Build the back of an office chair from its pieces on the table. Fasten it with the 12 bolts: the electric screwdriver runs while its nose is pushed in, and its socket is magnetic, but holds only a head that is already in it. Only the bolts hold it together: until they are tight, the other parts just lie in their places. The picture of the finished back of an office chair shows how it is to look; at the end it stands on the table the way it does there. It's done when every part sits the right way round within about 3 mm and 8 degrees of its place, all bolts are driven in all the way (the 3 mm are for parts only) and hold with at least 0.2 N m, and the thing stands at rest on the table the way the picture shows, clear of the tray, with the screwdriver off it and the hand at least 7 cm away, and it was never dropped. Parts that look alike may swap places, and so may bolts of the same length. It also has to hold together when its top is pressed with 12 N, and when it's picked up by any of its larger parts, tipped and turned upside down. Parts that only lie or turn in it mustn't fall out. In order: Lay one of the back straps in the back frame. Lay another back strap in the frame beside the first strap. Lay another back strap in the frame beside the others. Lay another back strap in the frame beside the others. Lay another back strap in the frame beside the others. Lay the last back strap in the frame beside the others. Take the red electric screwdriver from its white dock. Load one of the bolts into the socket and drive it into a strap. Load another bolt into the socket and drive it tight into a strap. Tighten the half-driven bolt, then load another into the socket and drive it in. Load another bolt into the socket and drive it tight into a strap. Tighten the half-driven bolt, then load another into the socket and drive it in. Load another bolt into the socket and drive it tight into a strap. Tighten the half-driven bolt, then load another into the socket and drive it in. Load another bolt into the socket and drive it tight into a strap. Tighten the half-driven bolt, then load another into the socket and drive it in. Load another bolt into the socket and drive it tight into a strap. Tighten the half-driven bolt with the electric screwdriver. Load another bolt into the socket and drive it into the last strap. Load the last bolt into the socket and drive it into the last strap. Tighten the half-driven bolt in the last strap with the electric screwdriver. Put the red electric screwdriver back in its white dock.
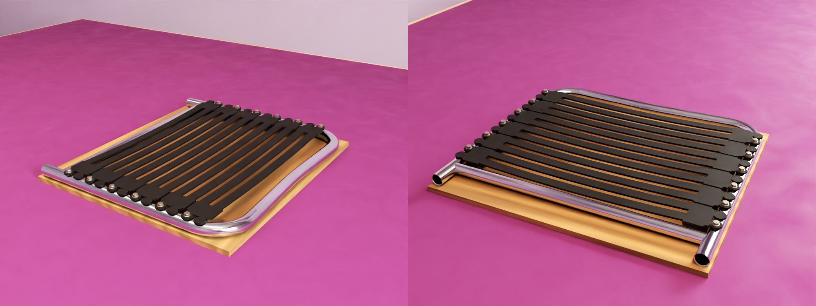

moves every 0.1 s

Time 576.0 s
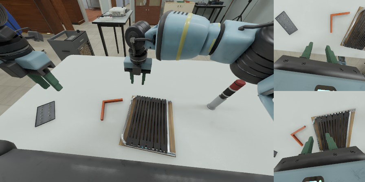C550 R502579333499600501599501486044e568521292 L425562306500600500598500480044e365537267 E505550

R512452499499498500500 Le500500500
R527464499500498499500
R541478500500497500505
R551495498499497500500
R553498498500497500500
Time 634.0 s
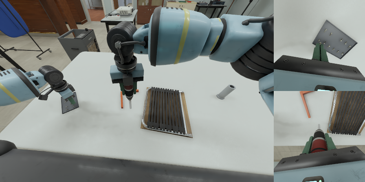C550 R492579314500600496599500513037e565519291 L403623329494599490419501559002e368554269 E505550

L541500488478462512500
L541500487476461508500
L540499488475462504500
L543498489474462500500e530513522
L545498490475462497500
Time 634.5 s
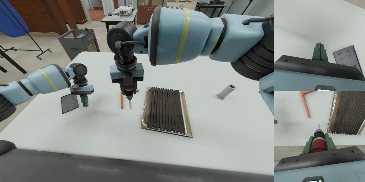C550 R492579314500600496599500513037e565519291 L425622323505583445400501492002e386562287 E505550

L548498492476461494500
L551498493477461490500
L554497494479462487500
L556497495482465485500e493521485
L556497496487471487500
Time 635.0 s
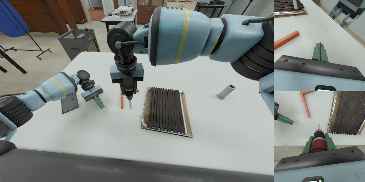C550 R492579314500600496599500513037e565519291 L453621319561550438429500430002e390573285 E505550

L555498496492481491500
L553500495497490495500
L553502494
L549502494e519506509
L545501494
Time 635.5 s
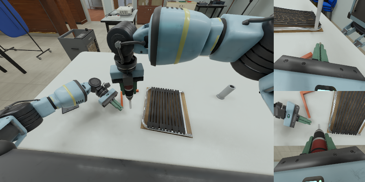C550 R492579314500600496599500513037e565519291 L481621316575540447443499418002e396580285 E505550

L535498495
L523496497
L511496499
L504498499
hold
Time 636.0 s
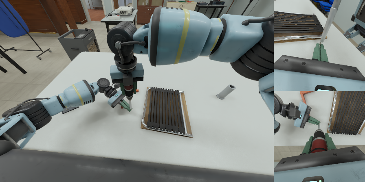C550 R492579314500600496599500513037e565520291 L492620315575540448443500418002e401581288 E505550

hold
hold
hold
hold
hold
hold
hold
hold
hold
hold
hold
hold
L500500500
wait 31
R501502500
R502505500
R502507500 L500499500
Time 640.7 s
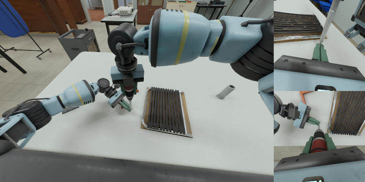C550 R493580314500600496599500513037e566520292 L492620314575540448443500418002e401581288 E505550

R501505500
R500503499500505500500
R500501499500512500500
R500500500500517500500 L500499500
R500500500500519500500
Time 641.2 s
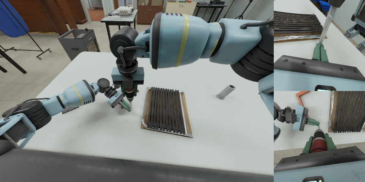C550 R493582314499600496600501497037e566520292 L492620314575541448443500418002e401581288 E505550

R499500500500519500500 L500499500499500499500
R499500500500519500500
R499499500500519500500
R499499500500519500500
R500499500500518500500
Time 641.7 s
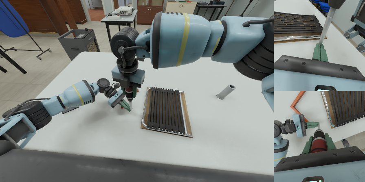C550 R492582314498600496592500462037e566519291 L492620314575540447443499418002e401581288 E505550

R500499500500518500500
R500499500500519500500
R499499500500519500500
R499499500500519500500e499492498
R499499500500519500500
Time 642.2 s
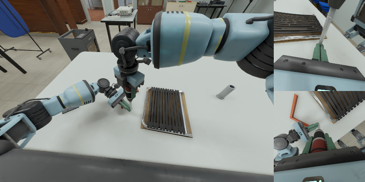C550 R492583314497600497574500432037e567517291 L492621315575540447443499418002e401581288 E505550

R500499500500518500500
R500500500500518500500
R500498500500514500500
hold
hold
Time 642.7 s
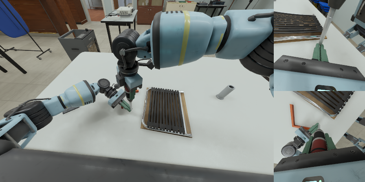C550 R492583314496600498553500416037e566516290 L492621315575540447443499418002e401582288 E505550

R500499500500500500500
hold
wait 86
L500500500500500500514
L500500500500500500507
hold
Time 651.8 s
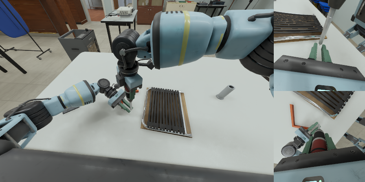C550 R492583314496600498553500416037e566516290 L492621315575540447443499418009e401582288 E505550

R500494500
R500489500
R507488497 L492500501
R516492492500499500500 L481499502
R529496486500496500500 L469499504
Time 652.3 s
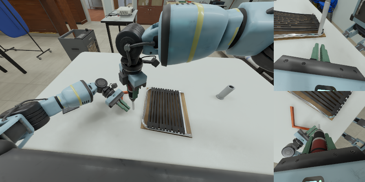C550 R497580312496600498555500416037e570514289 L487621316575540447443500418008e399581287 E505550

R539501481500493500500 L459499505
R546503479500490500500 L453499506e476491491
R549504478500487500500e548501485 L450498506
R549504479500485500500 L449499507503495505500
R548503479499484499500 L450501509508489512500
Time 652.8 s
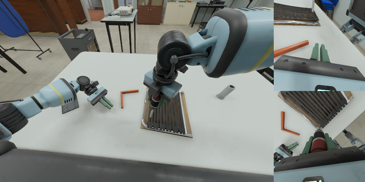C550 R522581300496600498572502430037e595513282 L461620319576545453448500415008e386575281 E505550

R549504478499484499500 L449504509510483520500
R550504478500484500500e546507472 L447504512511479526500
R549503478500486500500 L447504512511476530500
R548503478500487499500 L445504513509474534500
R544505481499489499500 L444504511505473535500
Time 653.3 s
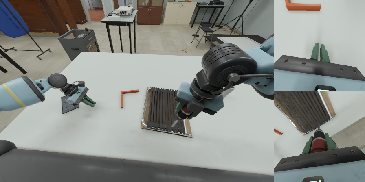C550 R548584289497600497588501452037e619518267 L432622326550586493488499401008e367560266 E505550

R538506484499492500500 L443503510502472536500
R524508489500495500500 L443502508498473535500
R511510495e508504491 L441500508495474534500e503491509
R502507499 L444500506493478529500
R500502500 L450501504493482523500
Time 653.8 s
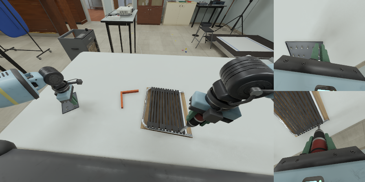C550 R556588284497600497591501458037e629522257 L402623329495600498534500406008e365553265 E505550

L463504502494488515500
L478508501496494508500
R500498500 L490508500
hold
hold
hold
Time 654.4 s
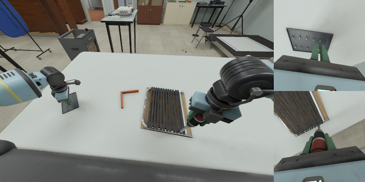C550 R557588284498600497591501458037e629522257 L393625330485599493541500409008e366554268 E505550

hold
hold
hold
hold
hold
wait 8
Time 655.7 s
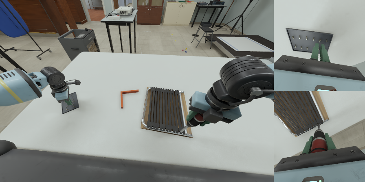C550 R557588284498600497591501458037e629522257 L393625330485599493541500409008e367554268 E505550

hold
hold
hold
hold
hold
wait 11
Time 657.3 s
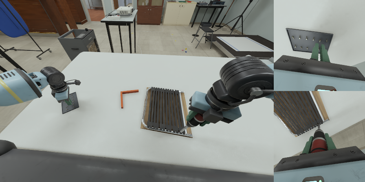C550 R557588284498600497591501458037e629522257 L393625330485599493541500409008e367554268 E505550

hold
hold
hold
hold
hold
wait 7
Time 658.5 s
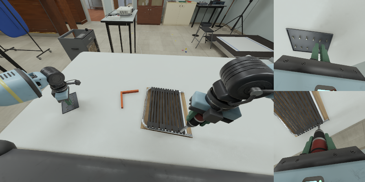C550 R557588284498600497591501458037e629522257 L393625330485599493541500409008e367554268 E505550

hold
hold
hold
hold
hold
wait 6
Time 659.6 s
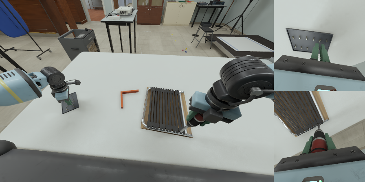C550 R557588284498600497591501458037e629522257 L393625330485599493541500409008e367554268 E505550

hold
hold
hold
hold
hold
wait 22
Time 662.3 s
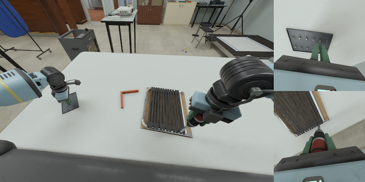C550 R557588284498600497591501458037e629522257 L393625330485599493541500409008e367554268 E505550

hold
hold
hold
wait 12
R501500499 L500505500
R502500497 L500511500
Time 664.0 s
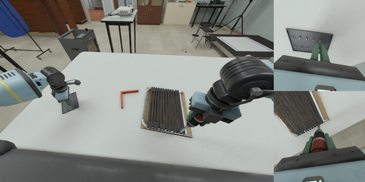C550 R557588284498600497591501458037e629523257 L393626330485599493541500409008e367555268 E505550

R502500497 L499512500
R502500499 L499510500
R501501500
R500501500 L500502500500500500492
R500501500
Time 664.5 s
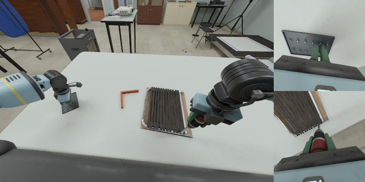C550 R557589284497600497591501458037e629523256 L393630330485599493541500409007e367556268 E505550

R500501500
hold
hold
hold
R500499500
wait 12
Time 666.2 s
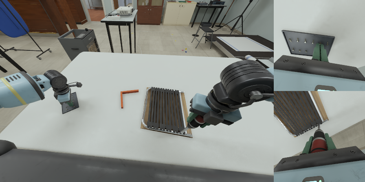C550 R558589284497600497591501458037e629524256 L393630330485599493541500409002e367556268 E505550

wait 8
R500500500
R500501500
R500502500
R500502500
R500503500
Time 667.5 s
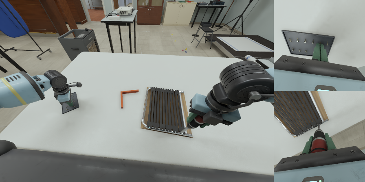C550 R558590284497600497591501458037e630524256 L393630330485599493541500409002e367556268 E505550

R500504500
R500504500
R500504500
hold
R500504500
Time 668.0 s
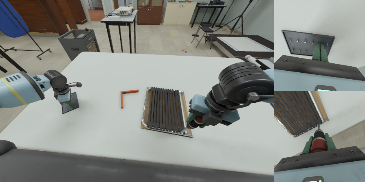C550 R558591284498600497591501458037e630524256 L393630330485599493541500409002e367556268 E505550

hold
hold
hold
hold
hold
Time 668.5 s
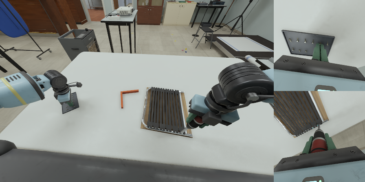C550 R558591284498600497591501458037e629524256 L393630330485599493541500409002e367556268 E505550

hold
hold
R501502500
R501501500
R500500500
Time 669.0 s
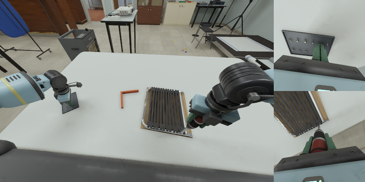C550 R558591284497600497591501458037e630524256 L393630330485599493541500409002e367556268 E505550

hold
hold
hold
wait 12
R500501500 L500500500
R496494501 L503492500501501499500
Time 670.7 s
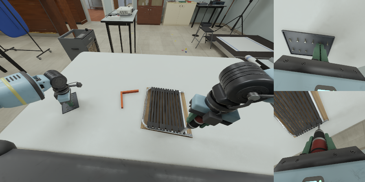C550 R558590284497600497591501458037e630524256 L393630330485599493541500409002e367556268 E505550

R491485503500499500500 L507482500502503497500
R477482510500496500500 L523481499504508490500e494491493
R463485517500493500500 L542489496506514482500
R454490521500490500500e459485538 L555497495506520475500
R452492521500488500500 L560500495505524469500
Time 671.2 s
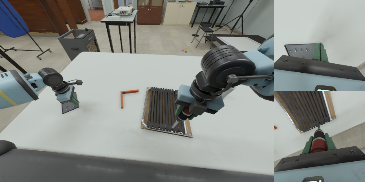C550 R543584290498600496594500467037e617518269 L409623329508600501522499402002e364554264 E505550

R452492521500487500500 L562500493503526465500
R453492522501486501500 L561499491501527463500
R453493522501485501500 L560498490497527463500
R452493522500485500500e452497522 L559497488493528463500e523526524
R452494522500486500500 L557496487490526466500
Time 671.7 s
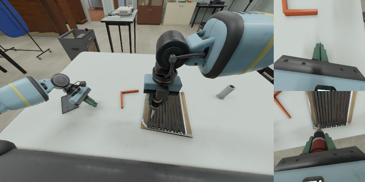C550 R518580302500600496600500492037e592516285 L442622324564574480472499404002e370563269 E505550

R453493523501487500500 L555496488489523471500
R456494521501488500500 L554497488490519477500
R459494519500491501500 L553498489491514484500
R468497514500494501500 L553500490494508491500e534516519
R480501510501497500500 L552501493
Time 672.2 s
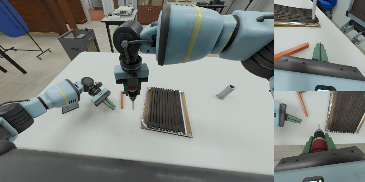C550 R495578312500600495599500512037e568518291 L471621317575540448443499418002e391578283 E505550

R491502505501498500500 L550501494
L546502494
R501499501 L534499495
L521496497
L510497499
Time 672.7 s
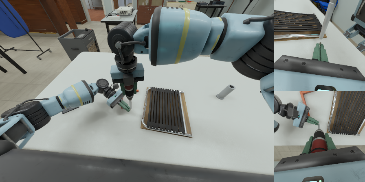C550 R493579314500600496599500513037e565519291 L491621315575540448443499418002e400581287 E505550

hold
hold
L500499500
hold
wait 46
R500500500
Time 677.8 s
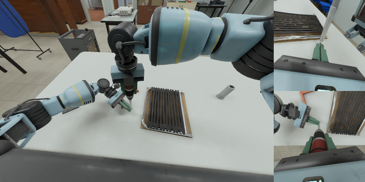C550 R493579314500600496599500513037e566519291 L492621315575540448443499417002e401581288 E505550

R500505500
R501508500
R501507500
R500503500500503500500
R500501500500510500500
